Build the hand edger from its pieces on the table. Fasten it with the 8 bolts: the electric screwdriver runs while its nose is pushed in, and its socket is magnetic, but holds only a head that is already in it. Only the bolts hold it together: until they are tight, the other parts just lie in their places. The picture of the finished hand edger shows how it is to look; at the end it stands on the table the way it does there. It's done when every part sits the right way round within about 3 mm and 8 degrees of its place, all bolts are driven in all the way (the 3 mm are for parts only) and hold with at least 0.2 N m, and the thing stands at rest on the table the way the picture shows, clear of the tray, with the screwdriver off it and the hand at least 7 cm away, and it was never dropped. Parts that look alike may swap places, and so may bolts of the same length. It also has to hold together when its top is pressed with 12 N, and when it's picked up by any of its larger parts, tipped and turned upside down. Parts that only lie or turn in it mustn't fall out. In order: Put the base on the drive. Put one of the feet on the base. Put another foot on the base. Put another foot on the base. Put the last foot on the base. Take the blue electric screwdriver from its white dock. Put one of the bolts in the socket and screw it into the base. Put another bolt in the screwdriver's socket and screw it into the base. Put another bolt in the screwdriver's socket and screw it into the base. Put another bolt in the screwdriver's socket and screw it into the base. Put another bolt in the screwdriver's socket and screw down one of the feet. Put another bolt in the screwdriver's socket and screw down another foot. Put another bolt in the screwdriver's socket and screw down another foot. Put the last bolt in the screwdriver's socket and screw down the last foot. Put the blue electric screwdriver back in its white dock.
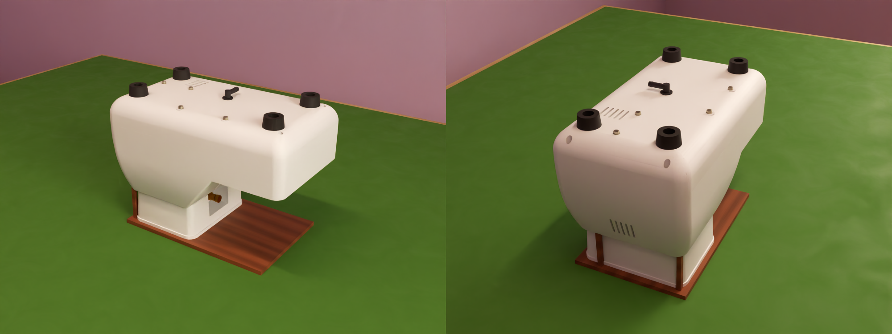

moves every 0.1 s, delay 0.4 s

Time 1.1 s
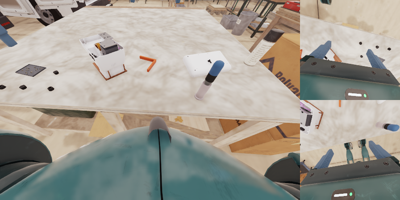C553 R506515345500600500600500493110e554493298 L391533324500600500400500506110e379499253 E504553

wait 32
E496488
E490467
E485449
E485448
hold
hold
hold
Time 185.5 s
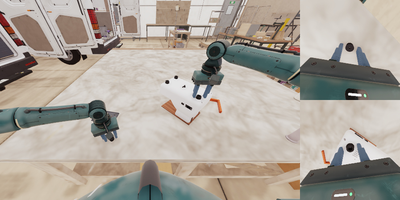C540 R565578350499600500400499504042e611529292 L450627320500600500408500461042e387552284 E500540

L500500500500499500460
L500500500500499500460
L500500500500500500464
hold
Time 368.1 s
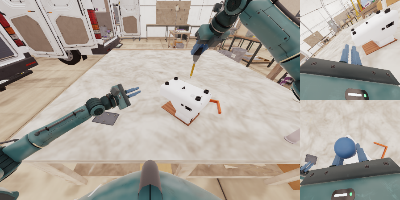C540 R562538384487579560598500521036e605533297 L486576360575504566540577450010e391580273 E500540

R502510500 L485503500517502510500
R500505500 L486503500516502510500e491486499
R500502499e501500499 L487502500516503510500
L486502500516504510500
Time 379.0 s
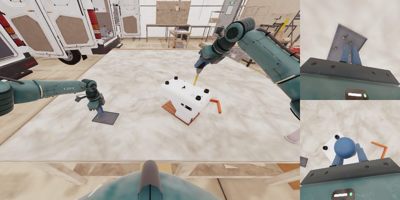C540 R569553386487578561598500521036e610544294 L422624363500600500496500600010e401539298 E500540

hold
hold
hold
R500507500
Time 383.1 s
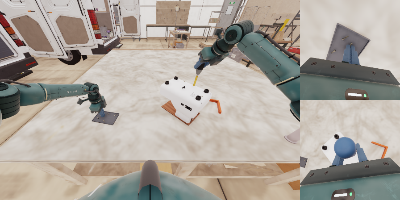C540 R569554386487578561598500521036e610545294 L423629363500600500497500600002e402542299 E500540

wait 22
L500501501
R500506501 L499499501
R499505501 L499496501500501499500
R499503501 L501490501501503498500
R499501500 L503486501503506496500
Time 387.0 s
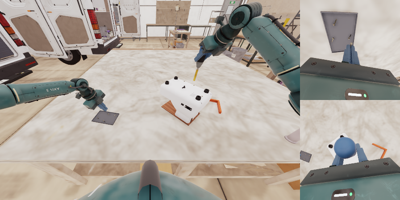C540 R565542385481579558595500531036e606539297 L433614364529594520538470587002e389539287 E500540

R480488494501492500500 L520493500512512494500
R480490493501492500500 L520493500513512494500
R480491493500492501500 L521493501514512494500
R480492494500492501500 L521494501514511494500
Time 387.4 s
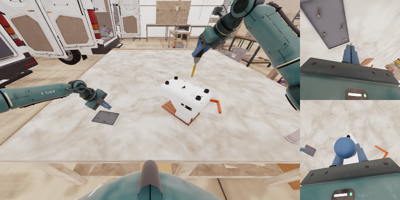C540 R558536382474579555591500542036e603536299 L441611364543586528550452572002e386542284 E500540

R480493494500492500500 L521494500515510495500
R480493493500491500500 L522493500515509495500
R479493492500491500500 L522493499516509496500
R479494493500492500500 L523493499516509496500
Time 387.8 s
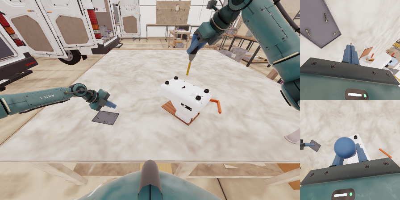C540 R549532380467579552585500552036e600535301 L450608364555576535556435551002e384546282 E500540

R477495493500492500500 L523493499517508496500
R477495493500492500500 L523493500517506497500
R478496492500492500500 L523493500518505498500
R479497492500492500500 L524493500518505499500
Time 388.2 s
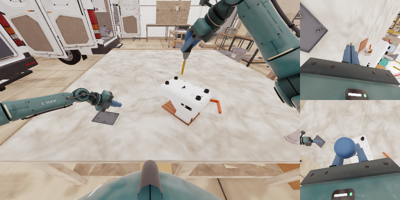C540 R539530376461579547577500564036e596533303 L461605364566561544557421523002e384550280 E500540

R479498492500491500500 L524493500518504499500
R479499492500492500500 L525493500518503500500e507496510
R482500493500493501500 L524494499516501500500
R485500495500494501500 L520493499514501501500
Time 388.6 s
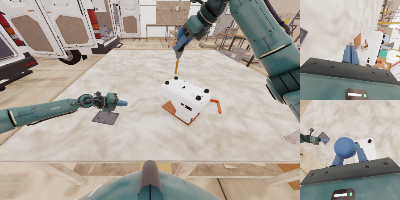C540 R531529373456579543570500572036e592533305 L469602364570548552556417501002e384555280 E500540

R485501495500494500500 L517493499514500502500
R482502494501493500500 L519494500515499503500
R481504493501492500500 L522493500517497505500
R481506493500492500500 L524493500517496507500e523491519
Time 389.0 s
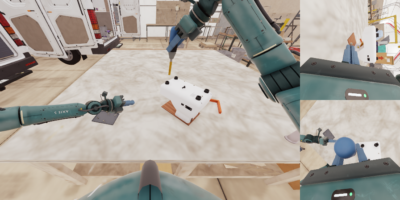C540 R523529371451579537562501579036e588533306 L479599364572535560556420479002e389547287 E500540

R483507493500493500500 L524492500517495508500
R485508493500493500500 L525492500516495508500e522503516
R488509495500493500500 L525491500515495509500e522506514
R491509496500494500500 L524491500514494511500e523505514
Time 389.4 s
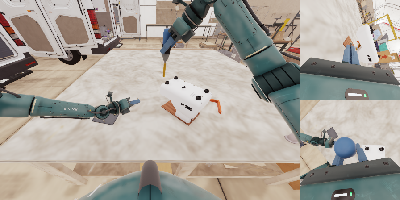C540 R515531368448579532553500585036e585534308 L488597364568525569562431463002e398540295 E500540

R493509497500495500500 L522490500514493512500e524503513
R495510498500497500500 L520490500512493512500
R495508498500497501500 L519487499511493513500
R498510498 L517487499510493514500
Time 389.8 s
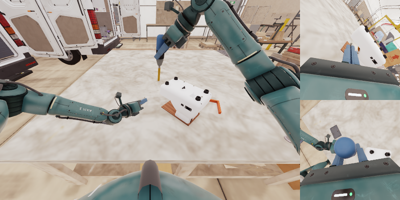C540 R510535366445579527544500590036e583537309 L499594364559517579574450456002e408542302 E500540

R500507499500499500500 L515484499509493515500
R500505499 L511482499508493515500
R500504499500499500500 L508480500507493514500
R500503500 L504482501505494511500
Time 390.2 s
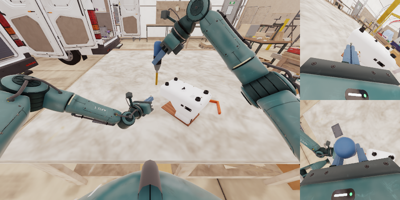C540 R508541365443579524540500592036e583541309 L507590364547513587586473457002e419540307 E500540

R500501500 L502485501503496508500
L501490501502498505500
L501494500
R500500500
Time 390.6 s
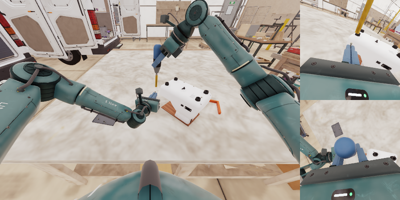C540 R508543365443579524539500592036e583543309 L510583364536513592593495465002e429533309 E500540

L500499500
hold
hold
hold
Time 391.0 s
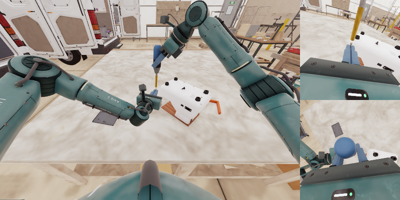C540 R507544365443579524539500592036e583543309 L511580364534513593594500466002e430530309 E500540

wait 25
L500498500
L500497500
L499496500
L499495500
L500496501
L500497501
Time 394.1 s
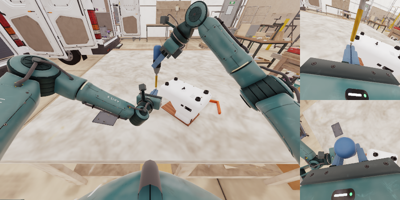C540 R507544365443579524539500592036e583543309 L511579364534513593594500466002e430530309 E500540

L500498499
L499498498
L500498498
L501499499
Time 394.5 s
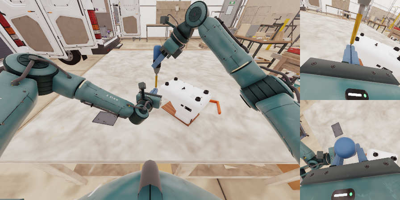C540 R507544365443579524539500592036e583543309 L510578364534513593594500466002e429529309 E500540

L502499500
L502499501
L500499501
L499499501
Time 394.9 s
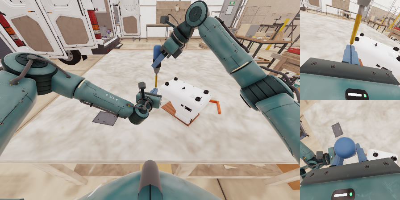C540 R508544365443579524539501592036e583543309 L510577364534513593594500466002e429529309 E500540

hold
L500499500
hold
hold
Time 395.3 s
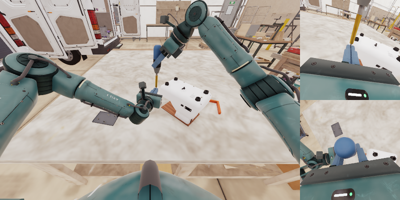C540 R508544365443579524539500592036e584543309 L511577364534513593594500466002e429529309 E500540

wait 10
R500499500
R500499500500504500500
R500499500500511500500
R501499501500517500500
R501499501500519501500
R501499501500520501500
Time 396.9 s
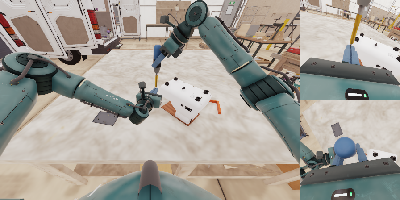C540 R508543365444579525541500591036e584543308 L511577364534513593594500466002e429529309 E500540

R501499501500519500500
R501498501499519500500
R501498501499519500500
R501498500500519500500
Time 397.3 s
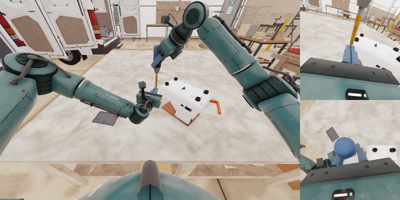C540 R508544366454579541566500575036e585543308 L511577364534513593594500466001e429529309 E500540

R501498500500520500500
R502499500500519500500
R502499500500519501500
R502499500500519501500
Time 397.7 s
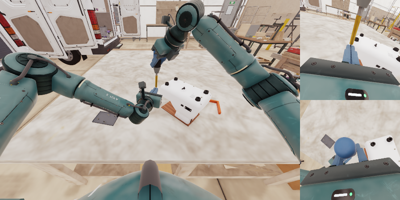C540 R508544366466579551583500556036e584540308 L511577364534512593594500466002e429529309 E500540

R501498500500519500500
R501498500500519500500
R501498499500519500500
R501498499500516500500e488491502
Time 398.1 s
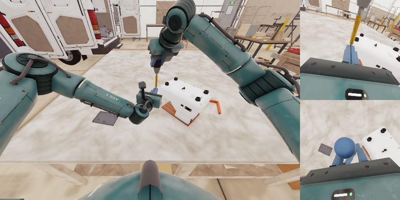C540 R509544367481579559595500530036e580538310 L511577364534513593594500466002e429529309 E500540

R500498499500509500500
hold
hold
hold
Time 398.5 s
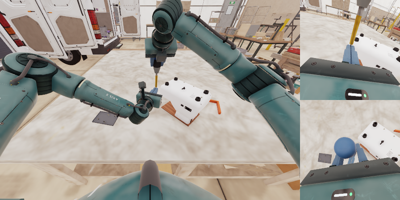C540 R510544367498579562600500504036e574536311 L511577364534512593594500466001e429529309 E500540

R500497499
hold
hold
hold
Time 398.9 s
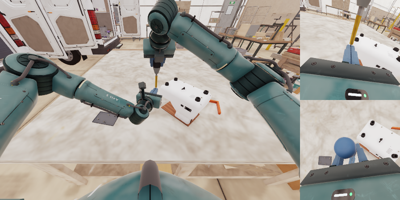C540 R510544367499579562600500501036e573535311 L511577364534512593594500466001e429529309 E500540

hold
hold
L500501500499500500515
L500501500499500500510
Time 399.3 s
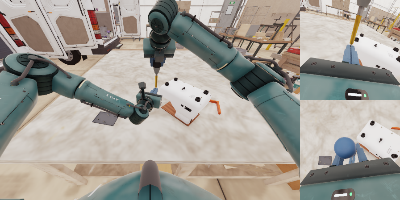C540 R510544367499579562600500501036e574535311 L511577364534512593594500466002e429529309 E500540

hold
L500500500
hold
hold
hold
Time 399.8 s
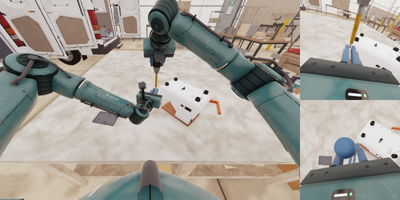C540 R510543367499579562600500502036e574535311 L511578364534513593594499466012e429529309 E500540

hold
hold
hold
hold
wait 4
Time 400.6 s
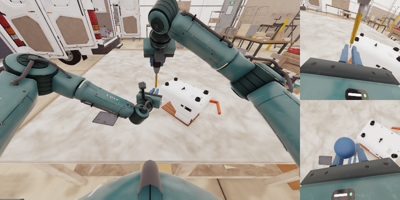C540 R510544367499579561600500502036e574535311 L511578364534513593594499466012e429529309 E500540

hold
hold
hold
hold
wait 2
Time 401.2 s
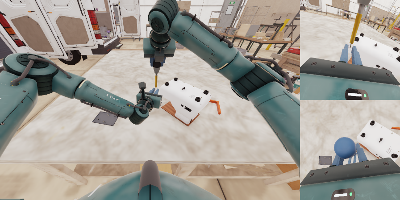C540 R510544367499579561600500502036e574535311 L511578364534513593594499466012e429529309 E500540

hold
hold
hold
hold
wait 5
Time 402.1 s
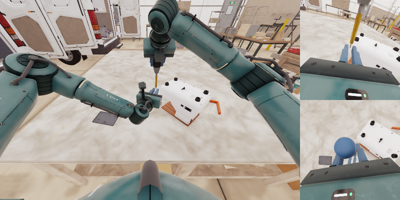C540 R510544367499579561600500502036e574535311 L511578364534513593594499466012e429529309 E500540

hold
hold
hold
hold
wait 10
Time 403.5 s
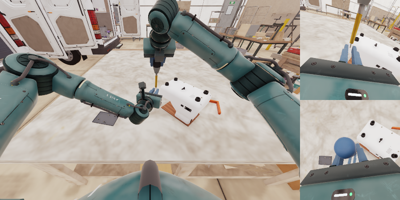C540 R510544367499579561600500502036e574535311 L511578364534513593594499466012e429529309 E500540

hold
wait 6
R500496500 L499499497
R501492500 L497499493499499500500
R504484499 L491499486496498500500
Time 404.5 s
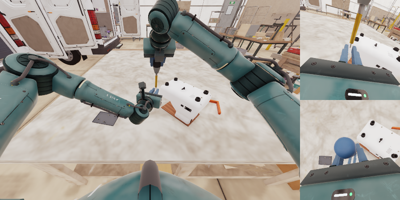C540 R510544367499579561600500502036e574535311 L511578364534513593594499466012e429529309 E500540

R509476498 L484500479492496499500
R520473498 L476502476488494499500
R532475499e525482491 L470504478484492499500
R543484501 L466507482483492499500e474487488
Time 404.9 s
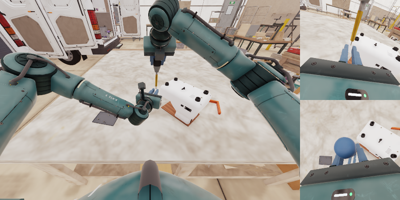C540 R510541367499579561600500502036e573533311 L509577361532515593595499467012e428528309 E500540

R549492500 L463510486483492499500
R550500501e539506486 L462512490482491498500
R550505502 L462513494482491498500
R549510502 L461512496482491499500
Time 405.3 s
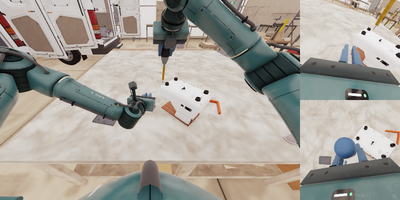C540 R523531367499579562600500502036e583527308 L497579352523534591597491478012e418523305 E500540

R548515501 L461514497483492499500
R544519500 L461514498483492499500
R538521499 L461515498482491499500
R528522499 L462515498482491499500e482494482
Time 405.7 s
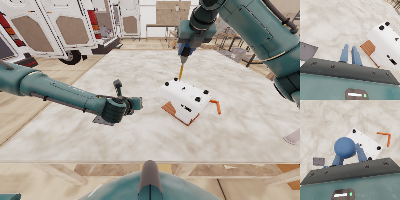C540 R544533368499579562600500502036e599532301 L481584349514557581599485494012e405521297 E500540

R519521499e516510486 L463516499482492498500e482501484
R509518499499500500500 L463517501483492498500e481511486
R503513499 L462519501483491499500
R501510500 L464521501482492499500
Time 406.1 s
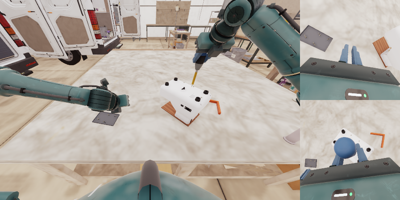C540 R561543368499579562600500502036e611539293 L462591348505578563598484512012e395519289 E500540

R501504500 L466520502482492499500
R500501500 L468522501483492499500
L469525501483491499500
L472529501482491499500
